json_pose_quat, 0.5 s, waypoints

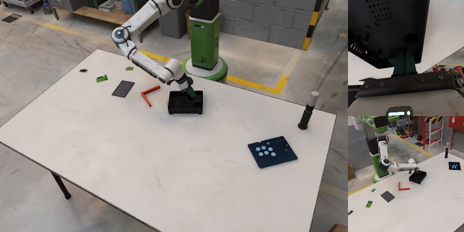R 601 250 819, -19 40 -89, -90 -43 0, 6. Base. Camera 1633 825 1897, -56 -40 -73, -49 86 -9
{"arm": {"position": [0.601, 0.250, 0.819], "rotation": [0.124, -0.822, 0.521, 0.193], "gripper": 0.006}, "base": [0.000, 0.000, 0.000]}

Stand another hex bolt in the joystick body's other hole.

{"arm": {"gripper": 0.021}}
